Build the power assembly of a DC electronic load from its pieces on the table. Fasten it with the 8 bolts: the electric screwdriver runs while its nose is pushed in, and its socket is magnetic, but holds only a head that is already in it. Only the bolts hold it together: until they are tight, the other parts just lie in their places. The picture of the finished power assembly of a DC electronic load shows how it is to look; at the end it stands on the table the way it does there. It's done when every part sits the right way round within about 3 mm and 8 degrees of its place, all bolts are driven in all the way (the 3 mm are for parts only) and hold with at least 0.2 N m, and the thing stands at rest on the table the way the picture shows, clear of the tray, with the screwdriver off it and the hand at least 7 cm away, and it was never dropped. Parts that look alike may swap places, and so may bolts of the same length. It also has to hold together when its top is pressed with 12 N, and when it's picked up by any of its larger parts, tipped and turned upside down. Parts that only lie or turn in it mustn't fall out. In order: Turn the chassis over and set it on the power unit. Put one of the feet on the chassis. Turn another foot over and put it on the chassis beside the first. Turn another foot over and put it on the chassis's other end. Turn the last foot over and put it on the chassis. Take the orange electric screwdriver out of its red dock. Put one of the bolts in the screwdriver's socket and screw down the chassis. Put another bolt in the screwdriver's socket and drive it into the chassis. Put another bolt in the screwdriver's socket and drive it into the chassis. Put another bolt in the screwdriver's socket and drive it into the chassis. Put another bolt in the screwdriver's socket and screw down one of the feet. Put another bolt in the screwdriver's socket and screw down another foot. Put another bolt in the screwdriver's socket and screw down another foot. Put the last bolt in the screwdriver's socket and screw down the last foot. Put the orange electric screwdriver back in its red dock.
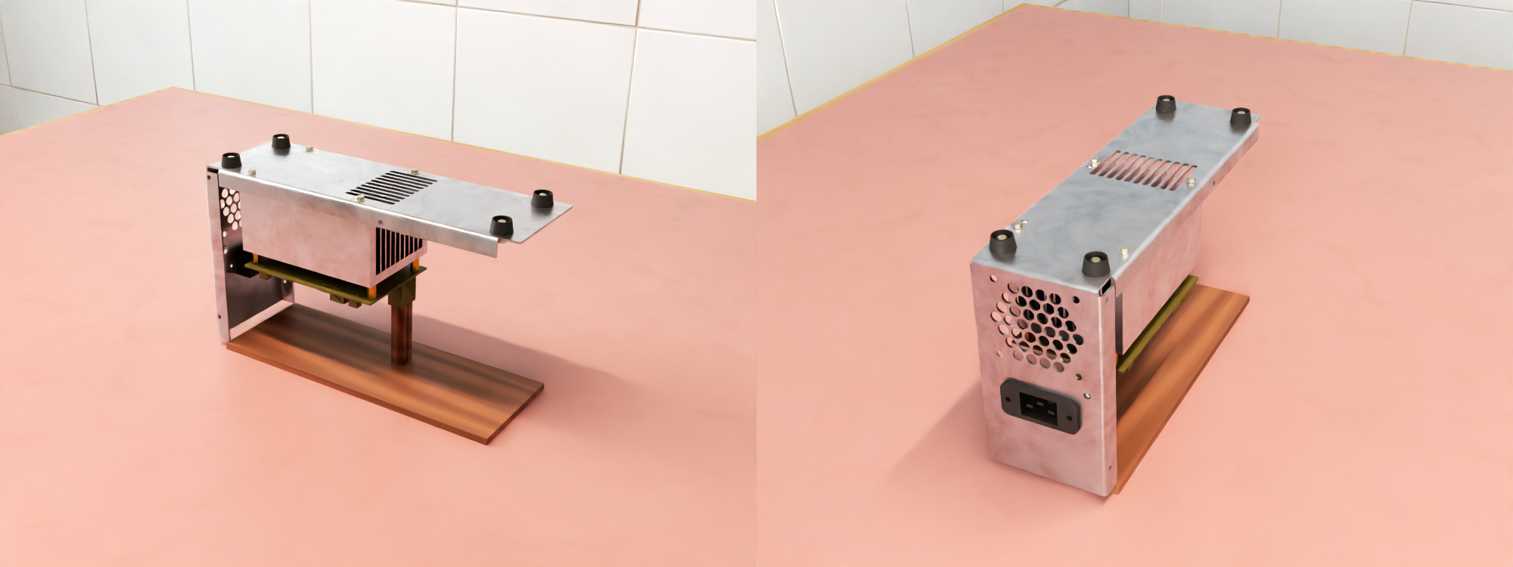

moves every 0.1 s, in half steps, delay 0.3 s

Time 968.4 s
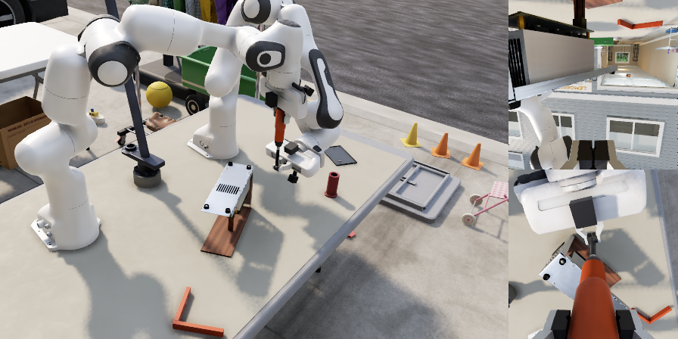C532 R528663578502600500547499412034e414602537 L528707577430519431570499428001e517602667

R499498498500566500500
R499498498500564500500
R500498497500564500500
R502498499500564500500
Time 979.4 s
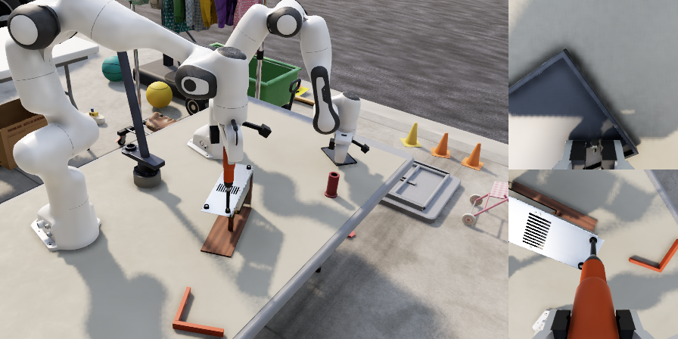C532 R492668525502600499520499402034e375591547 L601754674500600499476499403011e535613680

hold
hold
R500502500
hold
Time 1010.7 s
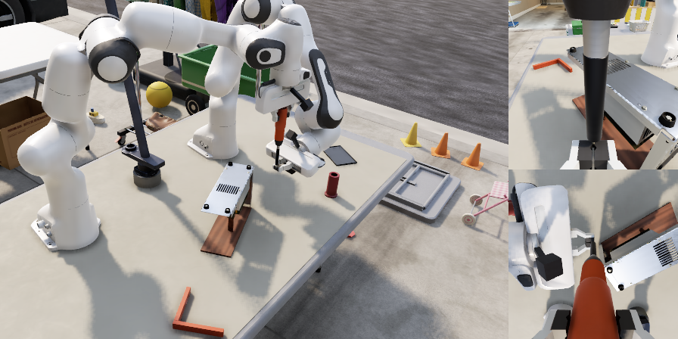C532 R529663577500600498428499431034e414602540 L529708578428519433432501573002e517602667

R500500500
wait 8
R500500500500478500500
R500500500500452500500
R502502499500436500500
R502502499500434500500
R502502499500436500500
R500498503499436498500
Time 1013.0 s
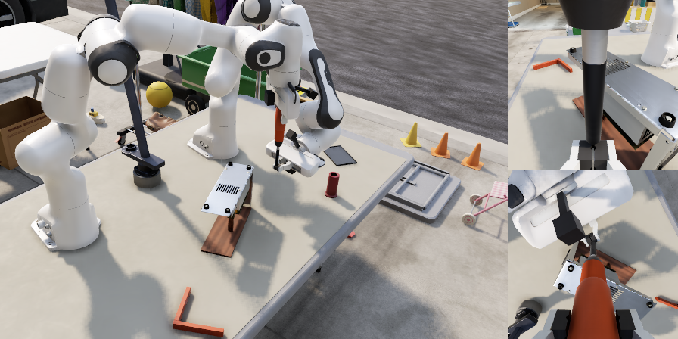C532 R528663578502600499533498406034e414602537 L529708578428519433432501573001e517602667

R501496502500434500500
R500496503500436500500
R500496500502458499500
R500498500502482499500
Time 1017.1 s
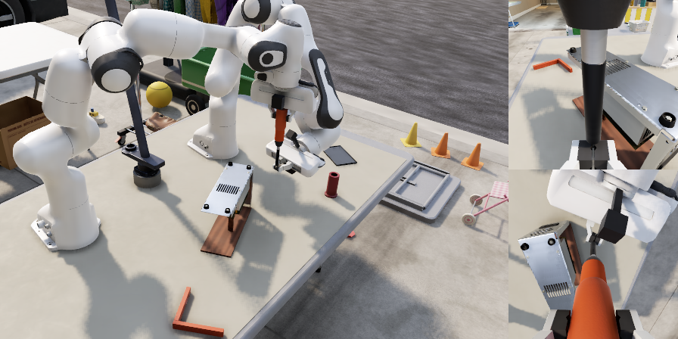C532 R528663578502600500591498458034e416604533 L529708578428519433432501573007e517602667

L533486530500498500540
L540474535500498500540
R498494501 L532458531500496500540
R488484504500508500500 L517430519500492500540
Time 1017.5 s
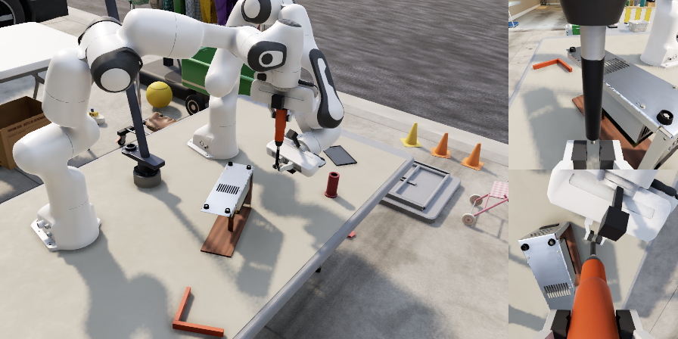C532 R528663578502600501591498458034e416604533 L530708579428519433432501573009e517602668

R474478509500518500500 L503408508500488500531
R460484513500528500500 L497396500500486500500
R449496516498534501500 L494398499498486501500
R445500517498538501500 L494400502498486501500
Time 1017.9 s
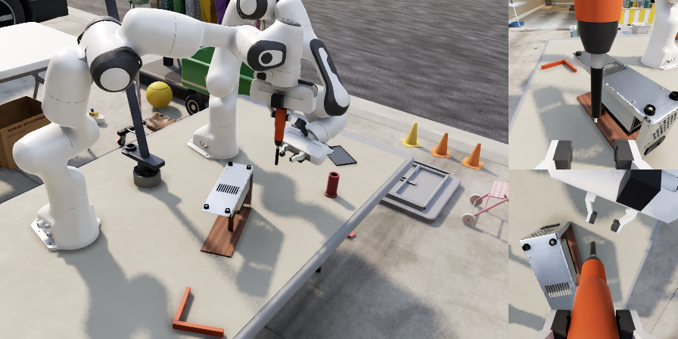C532 R527662578502600501590499456034e415603533 L536699585431519430429500570039e510598672

R445500517500538500500 L495410504497488500500
R447500516500538500500 L496430501497492500500
R447500516500536500500 L496454501497494502500
R448500515500536500500 L499478498
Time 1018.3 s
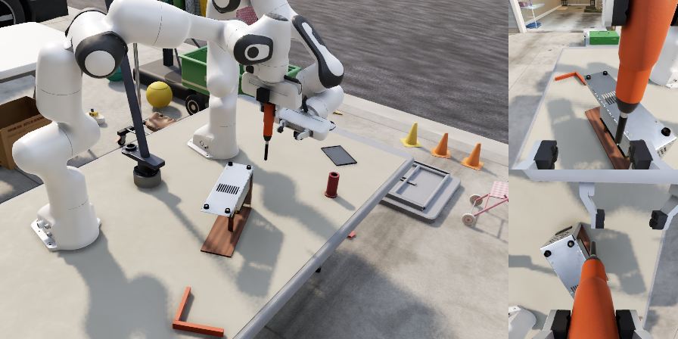C532 R518660582502600500577499436034e405598538 L535678586439519423422500563056e488592674

R448500515500538500500 L500492500
R448500515498538501500 L500500500
R448500517498538501500
R447500516498538501500
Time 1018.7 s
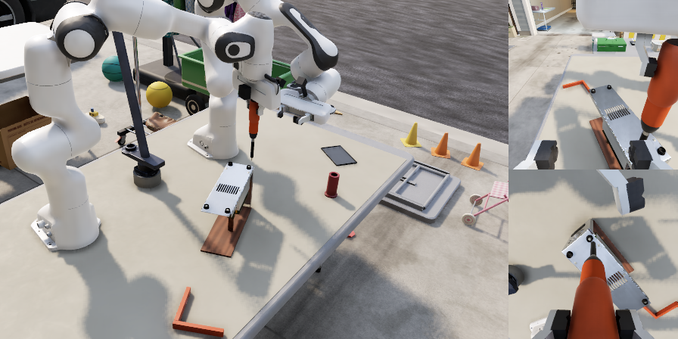C532 R507661585502600500557499418034e392593546 L535667586443518420419501558056e477591676

R451504515500534500500
R466516511500522500500
R482524506500510500500
R494516502
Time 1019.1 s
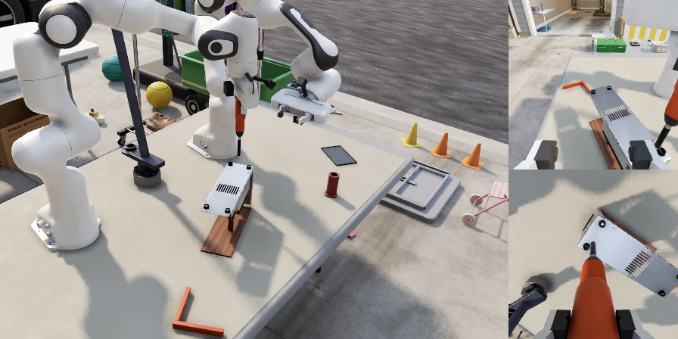C532 R496661588502600499531499405034e380592554 L535667586442517420419501559056e477591676

R498504501
hold
R500498500
R500498500500502500500
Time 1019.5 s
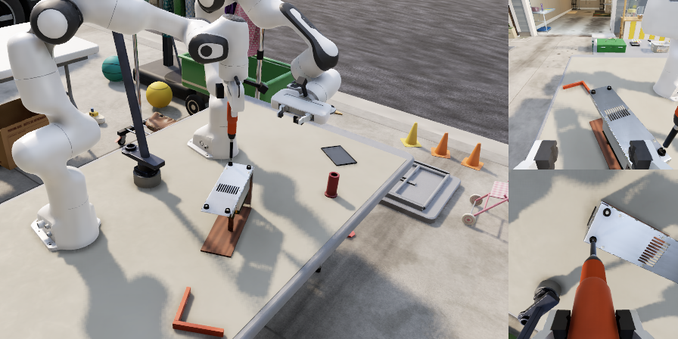C532 R491665590502600499520499402034e376592557 L535667586442517420419501559056e477591676

hold
hold
hold
hold
hold
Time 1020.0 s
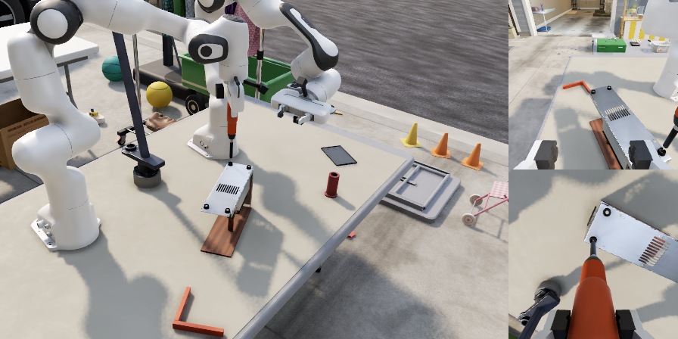C532 R491665590502600499520499402034e376592557 L535667586442517420419501559056e477591676

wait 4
R500502500
R497506500
R497508500
R500506500
R502506499
R500506497
R499504498
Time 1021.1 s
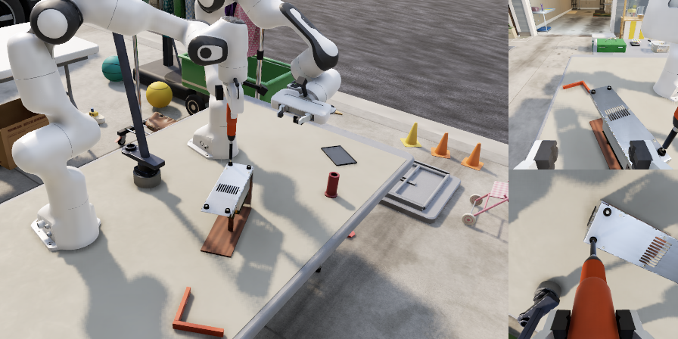C532 R491667590502600499520499402034e376592557 L535667586442517420419501559056e477591676

R500502500
R500500503
hold
R500500500
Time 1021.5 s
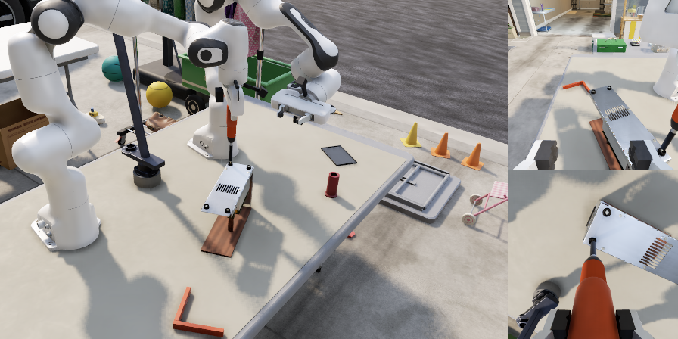C532 R491668589502600499520499402034e376592557 L535667586442517420419501559056e477591676

R500502500
R500504500
hold
R500500500
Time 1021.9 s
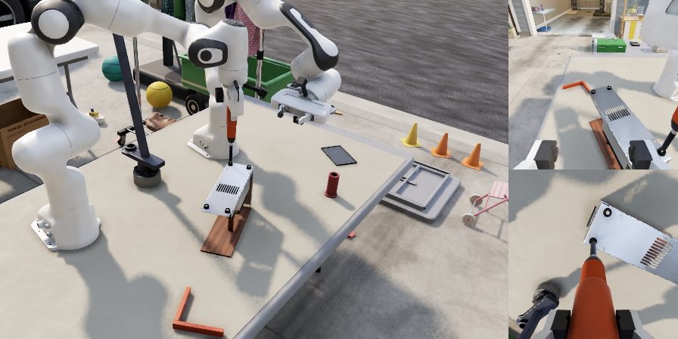C532 R491669589502600499520499402034e376592557 L535667586442517420419501559056e477591676

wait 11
R502500499
R503500500
R503500500
R500500500
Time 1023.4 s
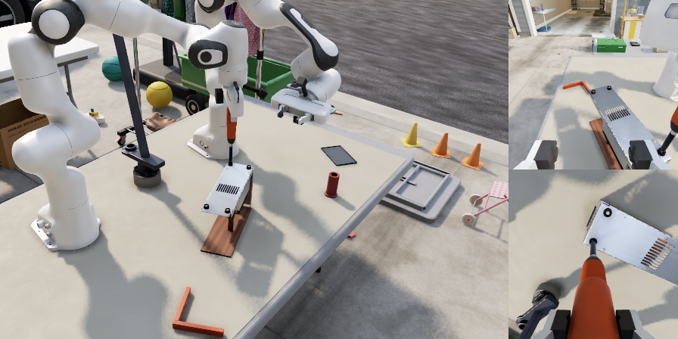C532 R491669589502600499520499402034e376592557 L535667586442517420419501559056e477591676

R499502498
hold
R500502500
hold
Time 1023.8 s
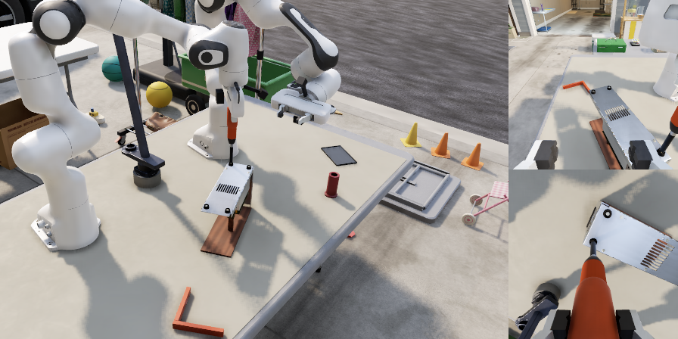C532 R491670589502600499520499402034e377592557 L535667586442517420419501559056e477591676

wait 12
R498502501
hold
R496502501
hold
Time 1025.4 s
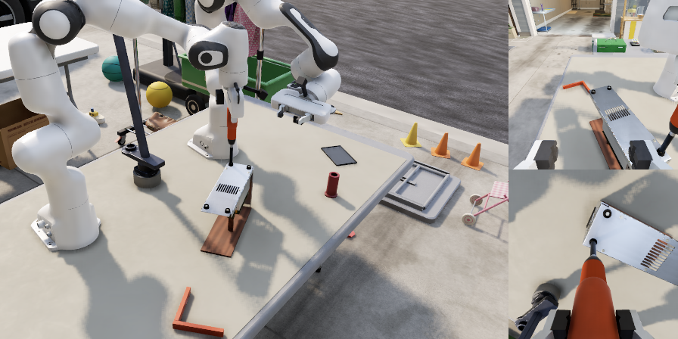C532 R491670589502600499520499402034e377592557 L535667586442517420419501559056e477591676

R494502499
hold
R498500501
hold
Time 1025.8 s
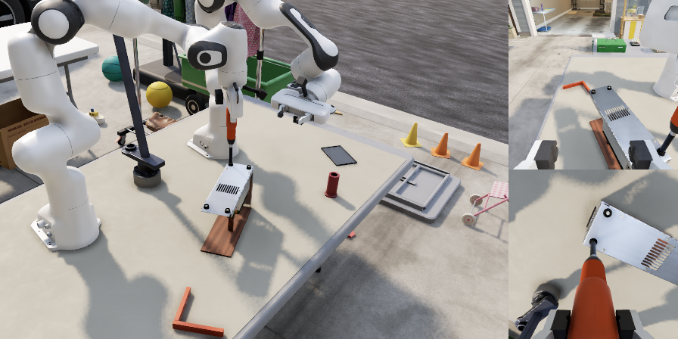C532 R491670589503600499520499402034e376592557 L535667586442517420419501559056e477591676

R502500503
R504500502
R506500501
hold
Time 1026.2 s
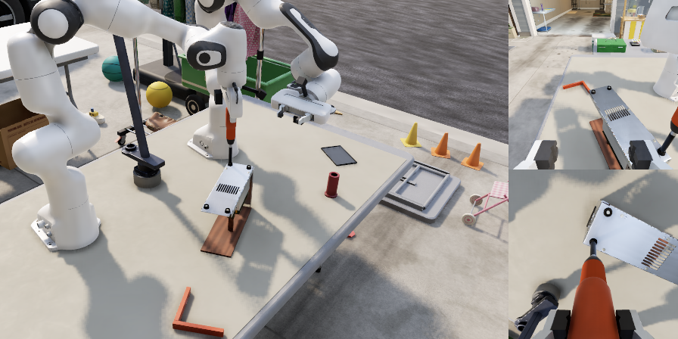C532 R490670590503600499520499402034e376592557 L535667586442517420419501559056e477591676

hold
R500500500
hold
hold
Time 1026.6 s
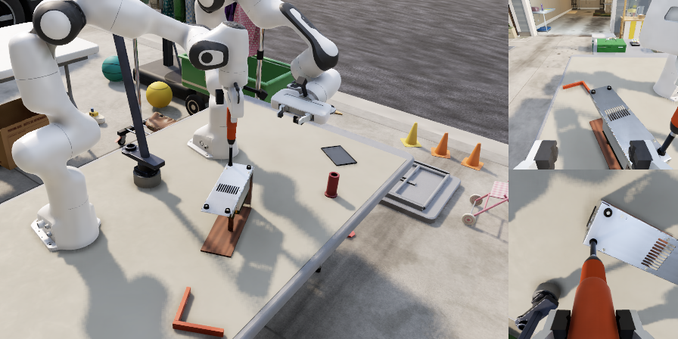C532 R491670590502600499520499402034e377592556 L535667586442517420419501559056e477591676

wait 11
R500500500
hold
R499504498
R500506500
R500508500
R500508500
R499510498
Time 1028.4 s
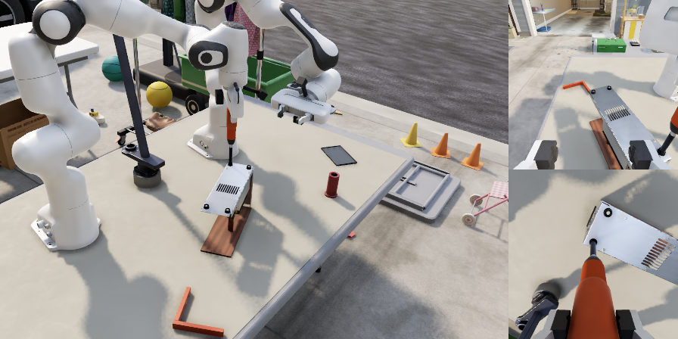C532 R491670589502600499520499402034e377592557 L535667586442517420419501559056e477591676

hold
hold
R500508500
hold
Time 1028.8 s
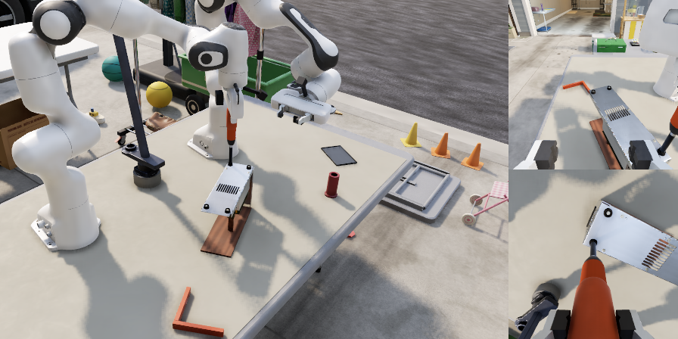C532 R491671589502600499520499402034e377592557 L535667586442517420419501559056e477591676

hold
hold
hold
R498508501
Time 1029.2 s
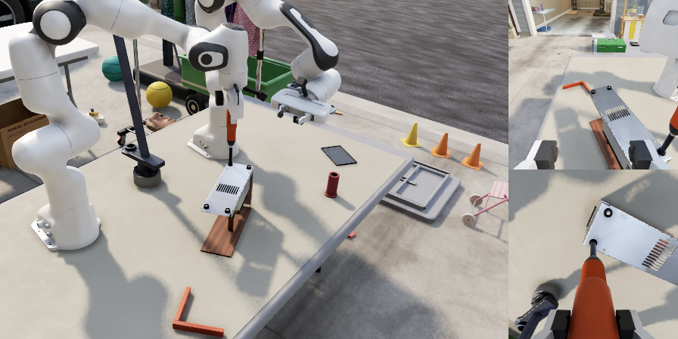C532 R491671589502600499520499402034e377592556 L535667586442517420419501559056e477591676

hold
hold
R499508498
hold
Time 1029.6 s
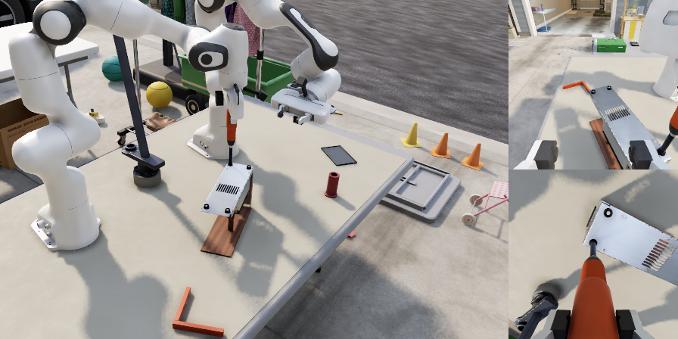C532 R491671590502600499520499402034e377592556 L535667586442517420419501559056e477591676

hold
R500508500
hold
R500508500
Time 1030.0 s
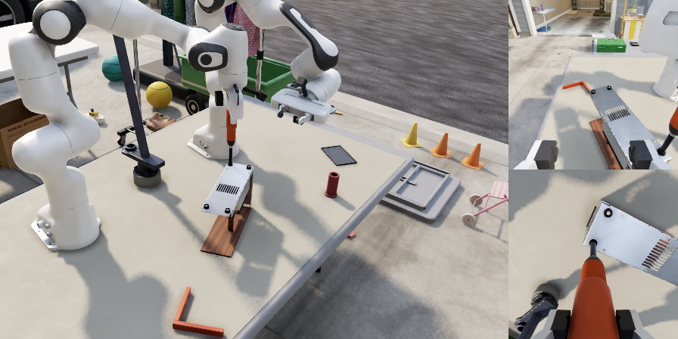C532 R491671589502600499520499402034e377592557 L535667586442517420419501559056e477591676

hold
hold
R500508500
hold
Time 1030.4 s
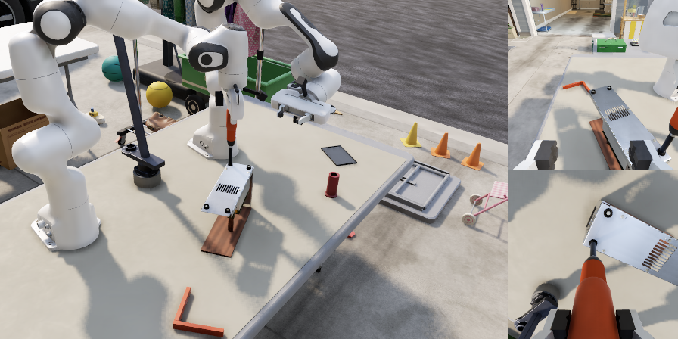C532 R491671590502600499520499402034e377592556 L535667586442517420419501559056e477591676

hold
hold
hold
hold
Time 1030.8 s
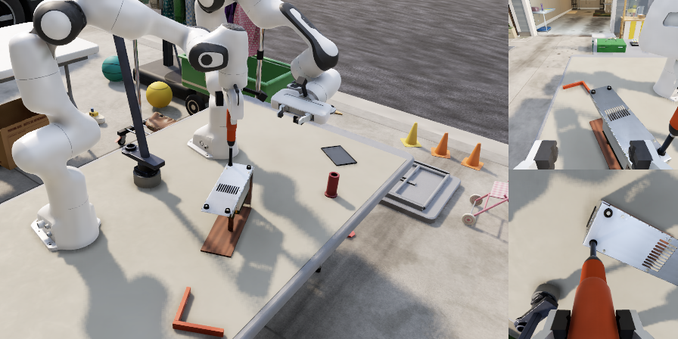C532 R491672590502600499520499402034e377592556 L535667586442517420419501559056e477591676

R499508498
hold
hold
R500508500
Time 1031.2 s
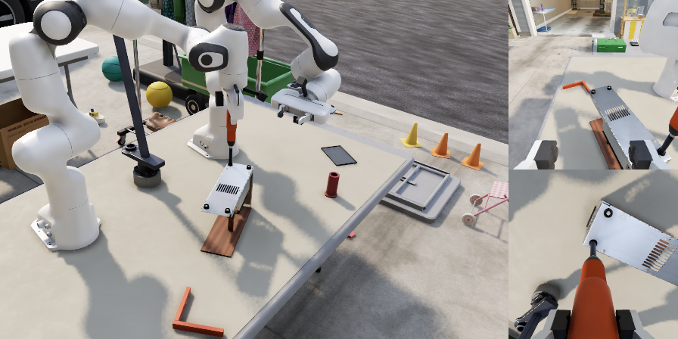C532 R491672590502600499520499402034e377592556 L535667586442517420419501559056e477591676

hold
hold
hold
hold
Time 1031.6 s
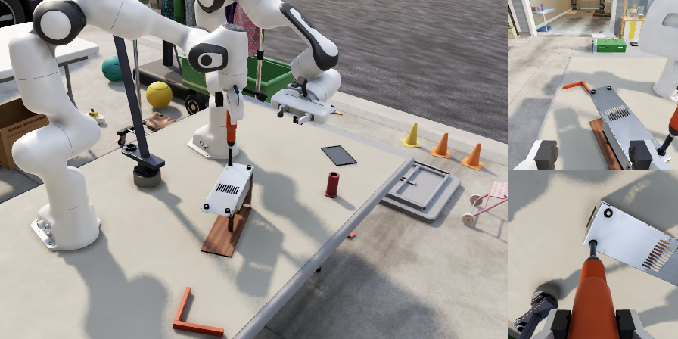C532 R491672589502600499520499402034e377592556 L535667586442517420419501559056e477591676

hold
hold
hold
hold
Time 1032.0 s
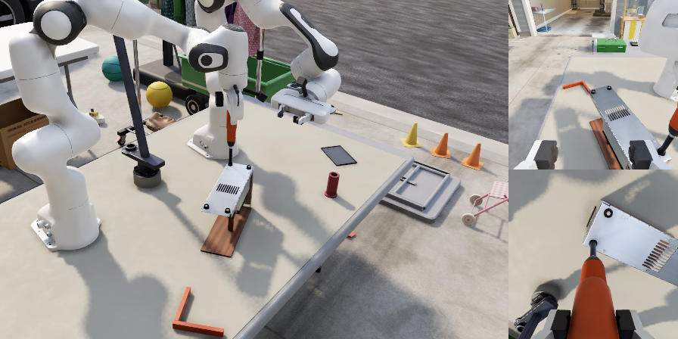C532 R491672590502600499520499402034e377592556 L535667586442517420419501559056e477591676

hold
hold
hold
hold
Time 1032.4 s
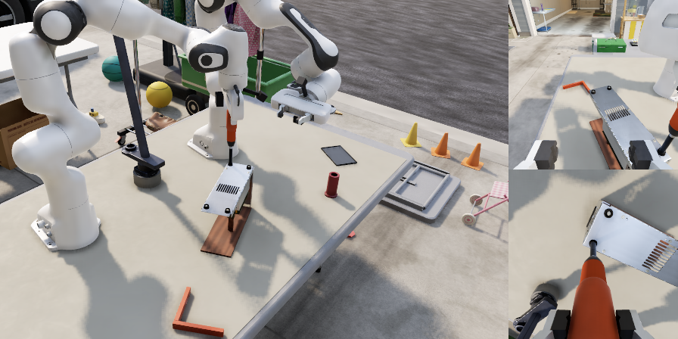C532 R491672590502600499520499402034e378592556 L535667586442517420419501559056e477591676

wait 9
R499500498
R499478498
R508460497500498500500
R527448492499490498500
